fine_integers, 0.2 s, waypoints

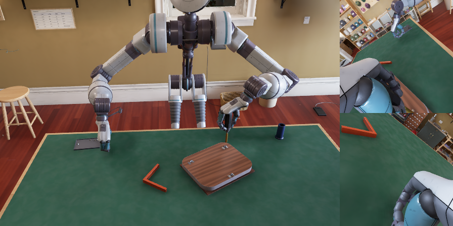R 541 -494 778, -8 -5 -100, 100 3 -8, 0, tips 24 50 133, 28 64 135, 9 55 83. L 577 164 937, 4 -1 -100, -19 98 -1, 21, tips 25 -38 153, 34 -78 154, 8 -81 155. Base. Camera 1793 -144 1795, -85 0 -53, 2 100 -3
54088,-49416,77799,-21710,-22370,1434,0,2405,4967,13294,2800,6394,13466,889,5454,8335,57687,16424,93680,-2944,30877,-137,2078,2532,-3826,15278,3420,-7824,15421,831,-8062,15474,0,0,0

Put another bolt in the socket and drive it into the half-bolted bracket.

54190,-49195,76696,-22966,-21443,-16,0,2421,5230,13153,2803,6236,13404,889,5459,8268,57668,16413,93796,-2943,30868,-121,574,2521,-6327,14379,3162,-6579,15026,827,-6575,14852,0,8,1
